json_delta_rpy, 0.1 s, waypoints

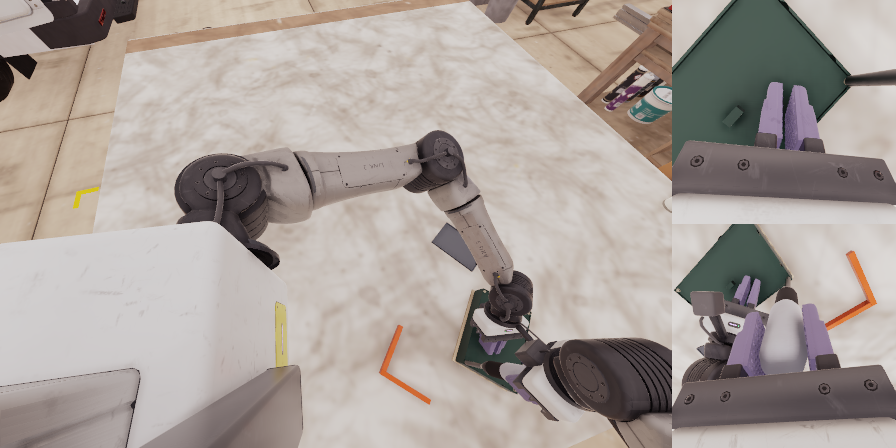R 481 -56 1006, 9 -19 -98, -89 -46 1, 34. L 542 -22 829, -2 -62 -79, -100 3 1, 8. Base. Camera 167 60 1460, 5 42 -91, 99 -12 0

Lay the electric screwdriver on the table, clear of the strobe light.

{"right": {"position": {"x": 1.2, "y": -0.6, "z": 6.8}, "grip": 0.14}, "left": {"position": {"x": 0.8, "y": -0.7, "z": 0.2}, "rotation": {"roll": -0.8, "pitch": -0.5, "yaw": 0.0}, "grip": 0.09}, "base": {"forward": 0.4, "left": -0.3, "turn_left": 0.0}}
